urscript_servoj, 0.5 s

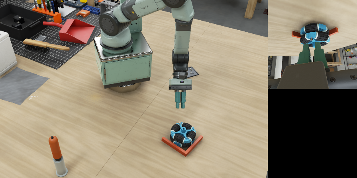R joints -40 49 10 133 -115 50 -11, 362 177 109, 65 -19 -74, 18 98 -9, 13. Camera 1254 -290 1082, -72 20 -66, 27 96 0
servoj([-0.6952, 0.8472, 0.1735, 2.3178, -2.0051, 0.8687, -0.1878])
rq_move(219)

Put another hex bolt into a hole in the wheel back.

servoj([-0.7116, 0.8455, 0.3790, 2.1781, -1.2609, 0.7200, -1.1038])
